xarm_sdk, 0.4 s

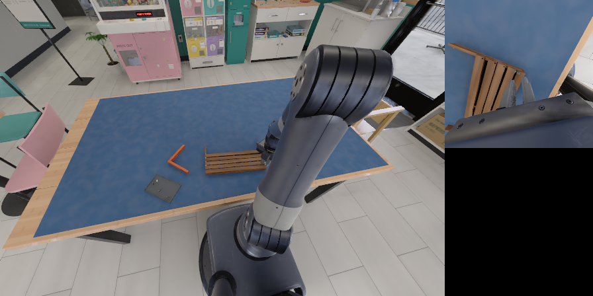R 340 -145 62, 0 0 -100, -84 -54 0, 15. Base. Camera 13 138 687, 59 -12 -80, -20 -98 0
arm.set_servo_cartesian([340.5, -144.6, 62.1, 179.8, 0.2, -57.1])
arm.set_gripper_position(116)
base.move(0.0, 0.0, 0.0)

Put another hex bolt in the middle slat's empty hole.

arm.set_servo_cartesian([333.2, -60.8, 78.8, 179.6, 6.2, -35.8])
arm.set_gripper_position(93)
base.move(0.0, -0.2, 0.0)
